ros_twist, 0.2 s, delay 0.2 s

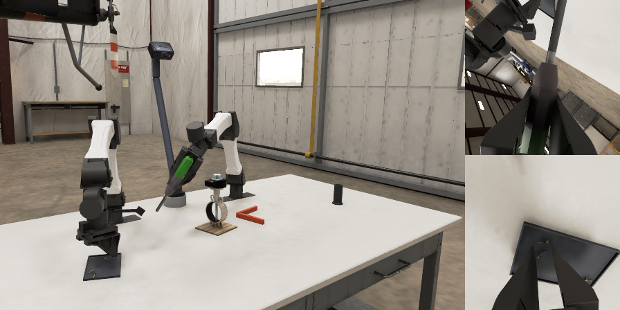R 379 -427 25, 2 -1 -100, 99 13 1, 23. L 383 -221 206, 54 -77 -35, 56 64 -53, 30. Camera 1438 -815 511, -77 61 -17, 62 79 2

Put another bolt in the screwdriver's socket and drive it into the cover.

right_twist: {linear: {x: -0.001, y: 0.001, z: -0.006}, angular: {x: 0.02, y: 0.03, z: 0.00}}
right_gripper: {position: 0.023}
left_twist: {linear: {x: 0.000, y: 0.000, z: 0.000}, angular: {x: 0.00, y: 0.00, z: 0.00}}
left_gripper: {position: 0.020}
